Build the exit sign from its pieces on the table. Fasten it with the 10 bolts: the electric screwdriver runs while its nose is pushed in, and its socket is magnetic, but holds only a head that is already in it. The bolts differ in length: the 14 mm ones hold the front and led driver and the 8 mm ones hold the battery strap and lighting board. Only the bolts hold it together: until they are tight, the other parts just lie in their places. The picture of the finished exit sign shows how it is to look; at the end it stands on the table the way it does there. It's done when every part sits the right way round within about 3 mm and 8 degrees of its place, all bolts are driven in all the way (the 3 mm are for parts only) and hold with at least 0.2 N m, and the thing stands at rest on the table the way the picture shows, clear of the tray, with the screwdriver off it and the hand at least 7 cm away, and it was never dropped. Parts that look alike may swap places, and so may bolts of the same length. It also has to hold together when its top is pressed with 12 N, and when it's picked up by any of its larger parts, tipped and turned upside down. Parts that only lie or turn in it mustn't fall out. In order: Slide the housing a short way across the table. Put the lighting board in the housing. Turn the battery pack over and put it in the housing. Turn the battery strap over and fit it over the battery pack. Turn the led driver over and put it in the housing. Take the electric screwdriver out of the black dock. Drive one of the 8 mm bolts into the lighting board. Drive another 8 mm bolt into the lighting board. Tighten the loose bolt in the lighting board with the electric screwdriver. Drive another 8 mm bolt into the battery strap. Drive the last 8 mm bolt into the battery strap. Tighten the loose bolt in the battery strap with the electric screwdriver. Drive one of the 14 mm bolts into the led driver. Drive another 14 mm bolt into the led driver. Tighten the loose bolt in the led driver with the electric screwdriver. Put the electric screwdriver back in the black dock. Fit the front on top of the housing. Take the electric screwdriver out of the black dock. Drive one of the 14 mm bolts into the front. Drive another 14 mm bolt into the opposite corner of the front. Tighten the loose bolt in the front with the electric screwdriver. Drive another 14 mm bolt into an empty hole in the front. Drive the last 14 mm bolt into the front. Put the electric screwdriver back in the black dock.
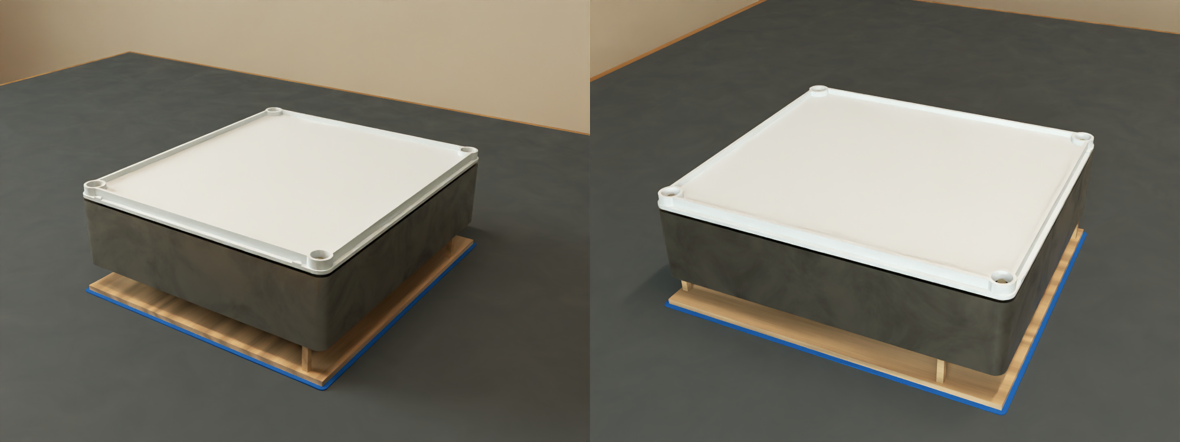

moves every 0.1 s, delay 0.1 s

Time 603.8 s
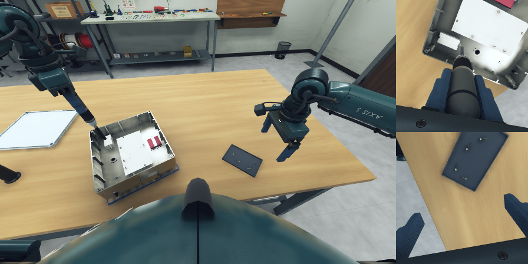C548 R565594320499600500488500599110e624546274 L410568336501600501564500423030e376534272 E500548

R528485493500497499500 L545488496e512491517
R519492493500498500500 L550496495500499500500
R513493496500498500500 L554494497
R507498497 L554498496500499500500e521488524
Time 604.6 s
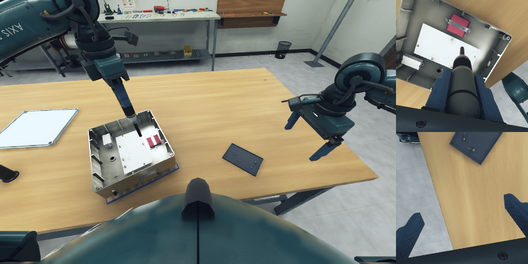C548 R579586316500600500482500598110e630541262 L450561333500600501566500425030e391526290 E500548

R500500500 L553496499500499500500
L553497498500499500500
L551498496
L550497494500499499500
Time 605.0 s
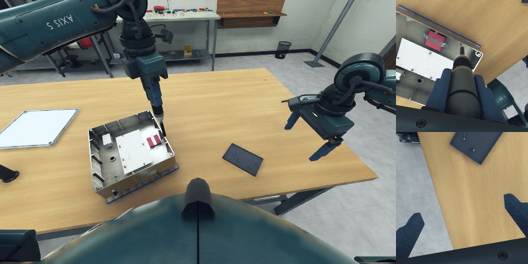C548 R579586316500600499482501598110e630541262 L473560332500600500568500427030e407522300 E500548

L550497493
L550498495501499500500
L549499496501498500500
L543498497
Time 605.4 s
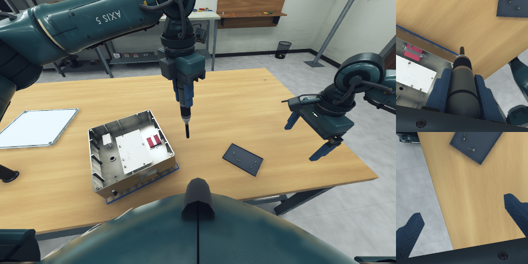C548 R579586316500600499482501598110e630541262 L494559330501600500569500428030e424520307 E500548

L536497497
L525497498
L516498498
L507498499
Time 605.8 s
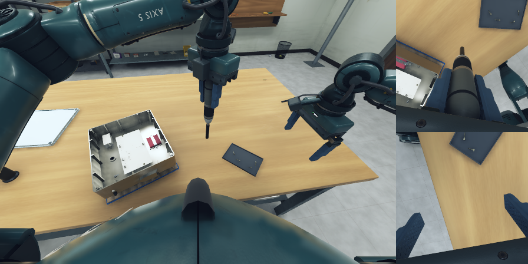C548 R579586316500600499482501598110e630541262 L509558329501600500570500429030e438518309 E500548

hold
L500499500
hold
hold
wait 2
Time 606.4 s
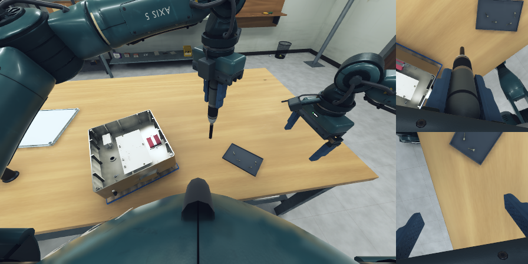C548 R579586316500600499482501598110e630541262 L511558329501600501570500429030e440518309 E500548

B500502500
B500505501
B499510501
B499513501
B499517501
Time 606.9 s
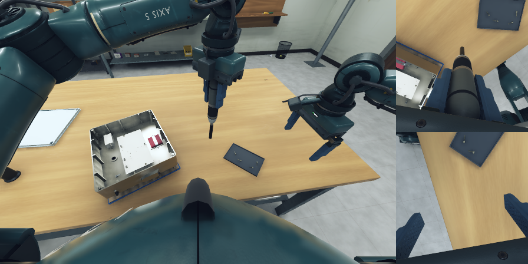C548 R579586316500600499482501598110e630541262 L511558329501600501570500429030e439518309 E500548

B498520502
B498523502
B498526503
B498529503
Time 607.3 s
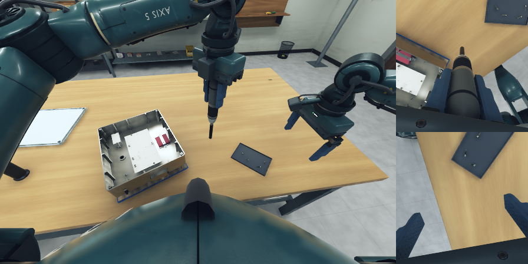C548 R579586316500600499482501598110e630541262 L511558329501600501570500429030e440518309 E500548

B497532503
B497534503
B497536503
B497537503
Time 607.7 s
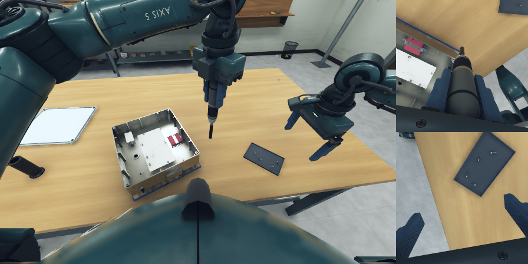C548 R579586316500600499482500598110e630541262 L511558329501600501570500429030e440518309 E500548

B497538504
B497539504
B497540504
B497541503
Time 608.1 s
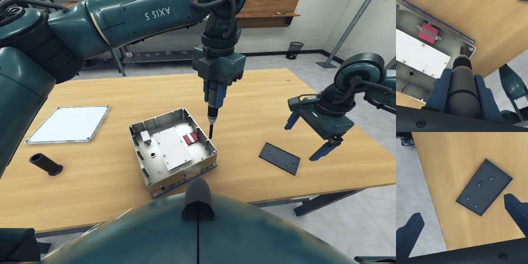C548 R579586316500600499482500598110e630541262 L511558329501600501570500429030e440518309 E500548

B497540504
B497539504
B497538504
B497538503
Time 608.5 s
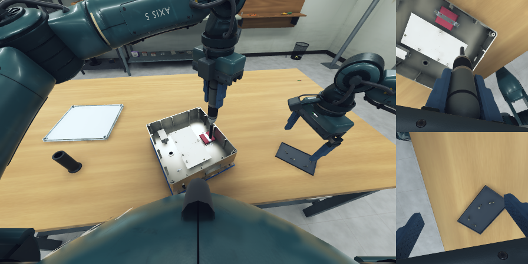C548 R579586316500600499482501598110e630541262 L511558329501600501570500429030e440518309 E500548

B497536503
B497534503
B498531503
B498529503
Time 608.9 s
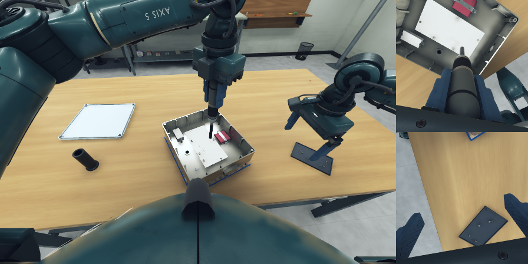C548 R579586316500600499482501598110e630541262 L511558329501600501570500429030e440518309 E500548

B498527502
B498524502
B498520502
B499516502
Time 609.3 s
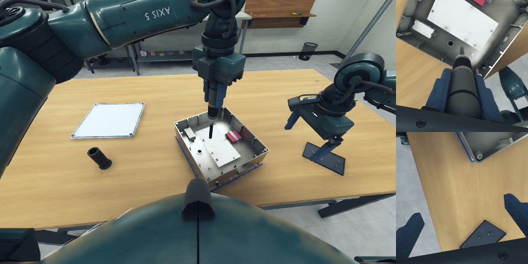C548 R579586316500600499482501598110e630541262 L511558329501600501570500429030e440518309 E500548

B499513501
B499510501
B499506501
hold
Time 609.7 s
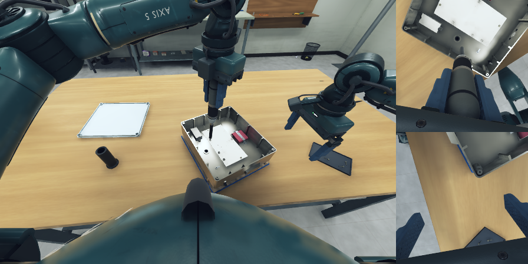C548 R579586316500600499482501598110e630541262 L511558329501600501570500429030e440518309 E500548

B500502500
B500505500
B500510501
B500514502
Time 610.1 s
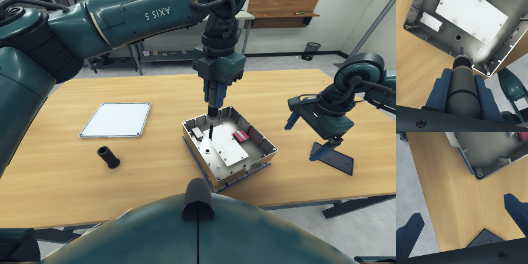C548 R578586316500600499482500598110e630541262 L511558329501600501570500429030e439518309 E500548

B500517502
B500520502
B500523502
B500526503
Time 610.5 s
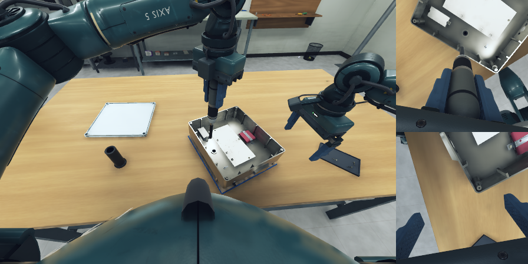C548 R579586316500600499482500598110e630541262 L511558329501600501570500429030e440518309 E500548

B500528503
B500531503
B500533504
B499535504
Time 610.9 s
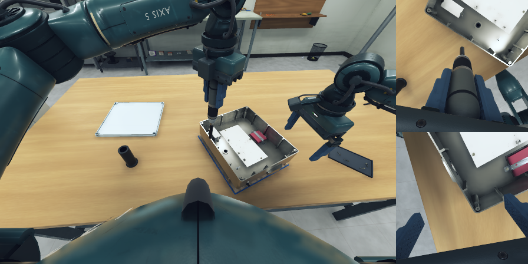C548 R579586316500600499482501598110e630541262 L511558329501600501570500429030e440518309 E500548

B499537504
B500539504
B500540505
B500540505
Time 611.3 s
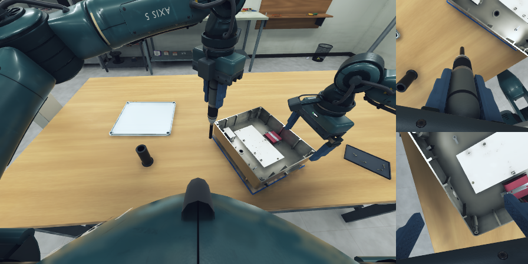C548 R579586316500600499482500598110e630541262 L511558329501600501570500429030e440518309 E500548

B499540504
B499540504
B500540505
B500539505
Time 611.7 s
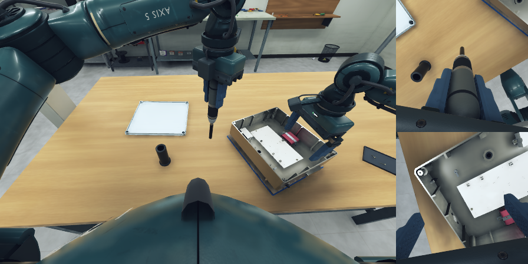C548 R579586316500600499482501598110e630541262 L511558329501600501570500429030e440518309 E500548

B500538504
B499537504
B499535504
B500533504
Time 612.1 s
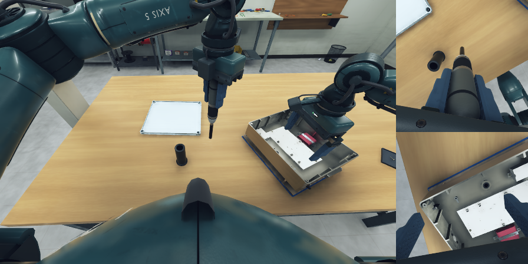C548 R579586316500600499482501598110e630541262 L511558329501600501570500429030e440518309 E500548

B500531503
B500529503
B500526503
B500522503
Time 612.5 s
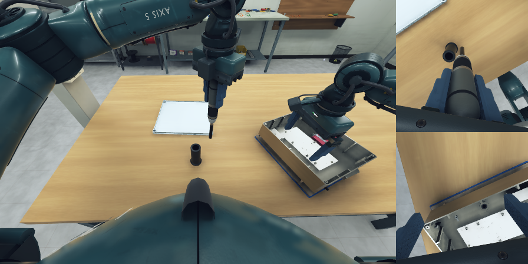C548 R579586316500600499482501598110e630541262 L511558329501600501570500429030e440518309 E500548

B500519502
B500516501
B500512501
B500508501
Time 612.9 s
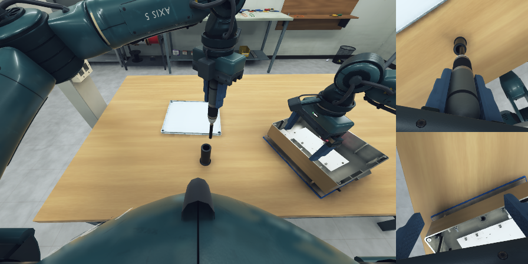C548 R579586316500600499482501598110e630541262 L511558329501600501570500429030e440518309 E500548

B500505501
hold
hold
hold
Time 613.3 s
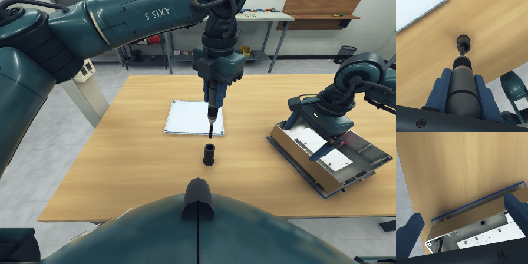C548 R579586316500600499482501598110e630541262 L511558329501600501570500429030e440518309 E500548

hold
hold
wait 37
L500500500
L501502498
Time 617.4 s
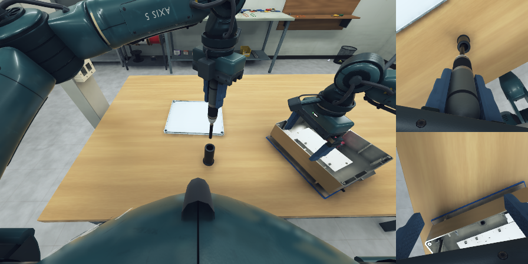C548 R579586316500600499482501598110e630541262 L511558329501600501570500429030e440518309 E500548

R501500499 L501505497
R501499498500499500500 L500507496500499500500
R500499498 L499508497
R499499498 L499507497500499500500
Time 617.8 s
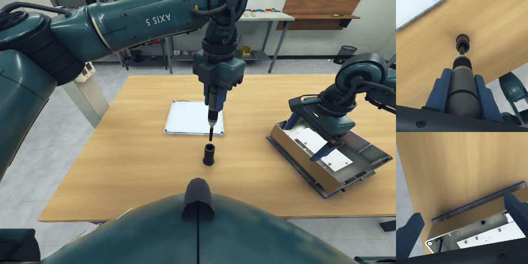C548 R579586316500600499482501598110e630541262 L511561327501600501571500429030e439519309 E500548

L500506497
L500503498
L500501499
hold
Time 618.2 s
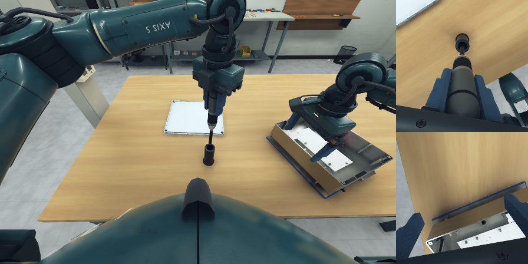C548 R579585315500600499481501598110e630541262 L511563326501600501571500430030e439520309 E500548

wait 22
L501501500
L501504500
L501510500
L500514500
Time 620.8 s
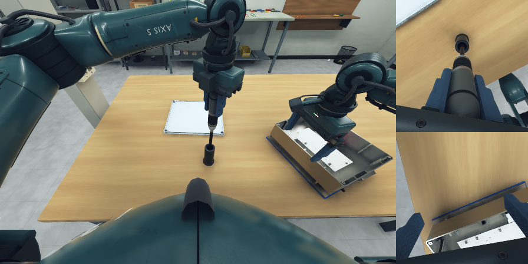C548 R579585315500600499481501598110e630541262 L512565326501600501571500430030e439521310 E500548

L500519499
L500523498
L499527499
L499527499
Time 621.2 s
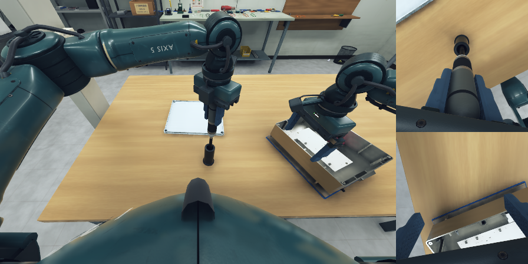C548 R579585315500600499481501598110e630541262 L512574326501600501571500429030e438525310 E500548

L500528500
L501526500
L500523500
L500519499
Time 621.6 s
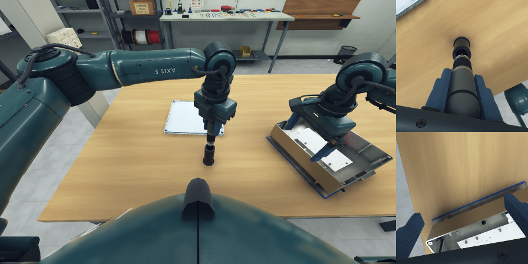C548 R579585315500600499481501598110e630541262 L512586326501600501571500430030e438531311 E500548

L499514500
L500510500
L500506500
L501503499
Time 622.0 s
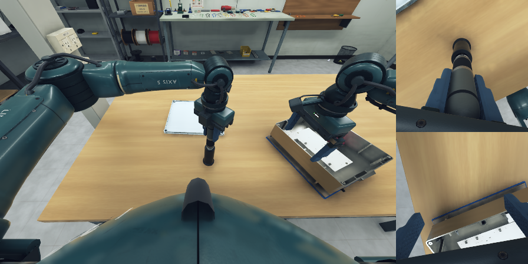C548 R579585315500600499481501598110e630541262 L512592326501600501571500430030e437535311 E500548

L500501499
hold
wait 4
L500501499499500500521
hold
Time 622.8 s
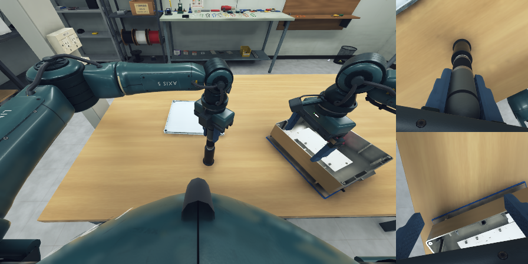C548 R579585315500600499481501598110e630541262 L512592326501600501571500430030e438535311 E500548

hold
hold
hold
hold
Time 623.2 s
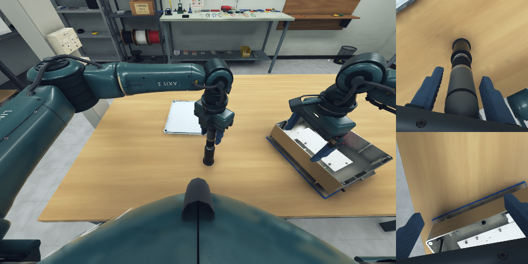C548 R579585315500600499481501598110e630541262 L512592326501600500571500430051e438535311 E500548

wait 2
L500498500
L500493501
L501484501
L500471501
L499461501
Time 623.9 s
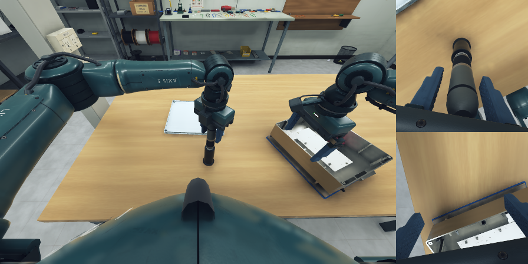C548 R579585315500600499481501598110e630541262 L512589326501600500571500430051e438534311 E500548

L498458501
L499462500
L500472500
L500483501
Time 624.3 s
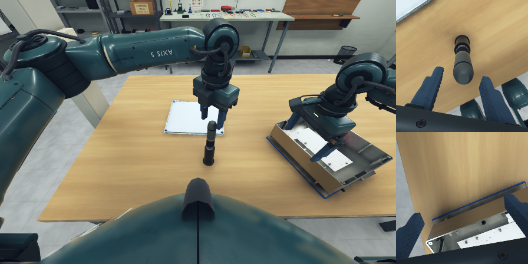C548 R579585315500600499481501598110e630541262 L511573326501600501571500430051e438525310 E500548

L500493501
L500498500
hold
hold
hold
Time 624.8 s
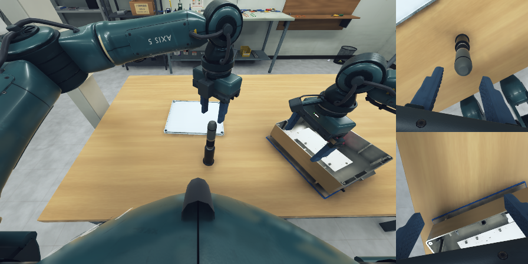C548 R579585315500600499481501598110e630541262 L511568327501600500571500430051e438523310 E500548

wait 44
R497501503502502501500 L499496501501499499500
R493503508504506503495 L496492503503499499504
R486507515508512505500 L490489507505498498500
R480511522511518507492 L483488511506498496500
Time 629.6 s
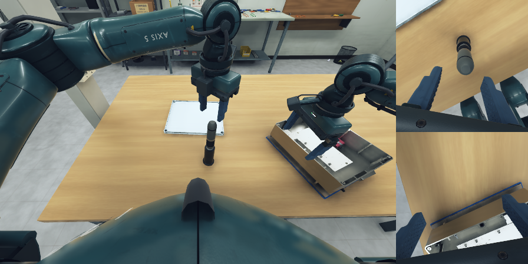C548 R577586318497600504487496599105e630541262 L510566327502600503572501430054e437522310 E500548

R471514529514523511500 L475487516508497495500
R465516536516528514493 L468488520510497494500
R462516540517530518500 L462493525511496493500
R462516541518531521493 L459498528512496493503
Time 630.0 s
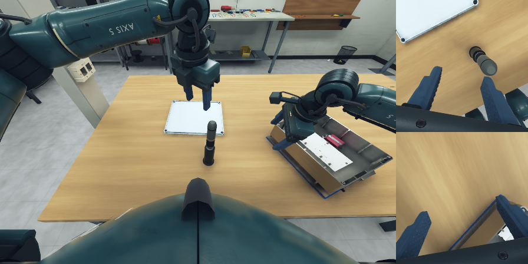C548 R564592331486595527525477594090e628545266 L499561335509598516575504434055e425521307 E500548

R463515542517531523500 L459500529512496493500
R463514542516529526493 L460499528512496493505
R463514542515527528500 L460504525511496492500
R465514539514524528494 L461510522511496492500
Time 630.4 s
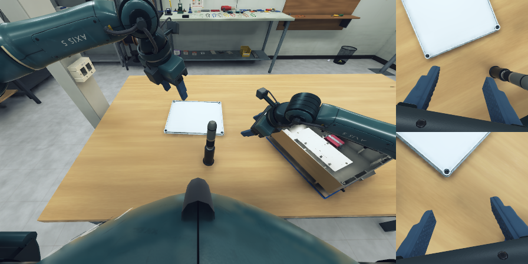C548 R549599348474579556569475567076e624555271 L482561346518592534579507439060e406525301 E500548

R470512532511520525500 L466518520512496492500
R478510525509516522500 L471525518512496492504
R485507518507511516500e487523500 L476534515511496492500
R491505512505507511500 L480540513511497491500
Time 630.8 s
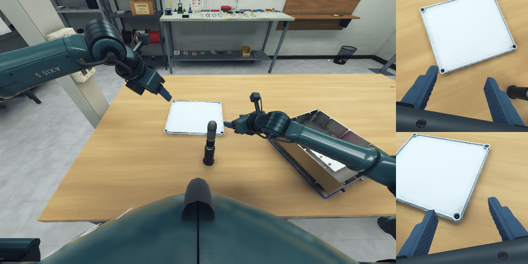C548 R537604360468559574590495543070e615569274 L468570355526583550583506445064e391533291 E500548

R496502506503504506500 L483543512511497491500
R499501502 L484544511511497491505e484524478
L484543510511497491500
L485541509511497491500
